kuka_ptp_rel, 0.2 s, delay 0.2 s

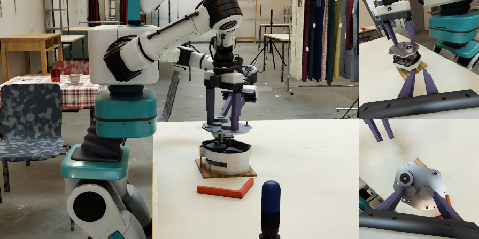R joints 120 23 -113 118 -70 69 46, 349 -64 152, 0 1 -100, 63 -78 -1, 96. L joints 74 53 -88 85 -37 82 -99, 392 143 128, -43 -75 -50, -87 50 0, 27. Torso joints 309. Base. Camera 140 -1693 519, 4 98 -21, 100 -4 -1

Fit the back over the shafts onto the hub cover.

R: PTP_REL {A1 -0.41, A2 0.03, A3 -0.44, A4 0.21, A5 -0.69, A6 -0.45, A7 0.22}
R: GRIP(86.4)
L: PTP_REL {A1 0.00, A2 0.03, A3 0.01, A4 0.05, A5 -0.01, A6 -0.02, A7 0.01}
